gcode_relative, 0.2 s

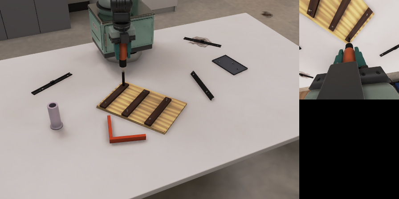R 283 -103 174, 0 0 -100, -10 -99 0, 35. Camera 1382 -508 884, -70 34 -63, 42 91 2

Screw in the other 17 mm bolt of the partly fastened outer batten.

G91 G1 X0.1 Y0.1 Z0.5 A0.0 B0.0 C0.0 S0.0
